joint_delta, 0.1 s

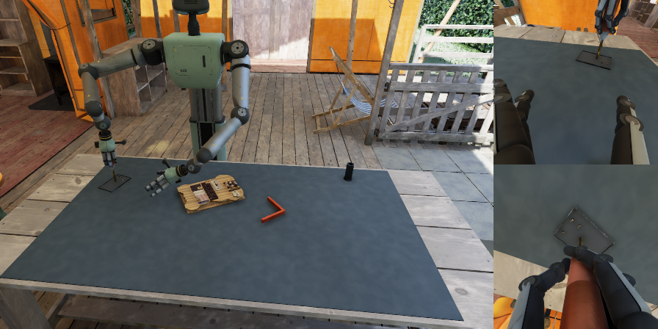R joints 58 69 -85 100 -71 -18 94, 415 -427 125, -3 -6 -100, 90 43 -5, 25, tips 0 -14 143, 23 -8 143, 0 28 148, -23 -1 145. L joints 42 10 -72 52 -37 23 109, 516 -157 89, 0 -91 -42, -100 0 0, 126, tips 0 76 145, 23 -102 130, 0 -74 147, -23 -102 129. Torso joints 872. Base. Camera 1806 425 987, -85 -7 -52, -8 100 0

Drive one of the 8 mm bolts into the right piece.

R509489494485513494314485t500527482i500497499m500471489r500499500 Lt500500500i500499498 B500500500
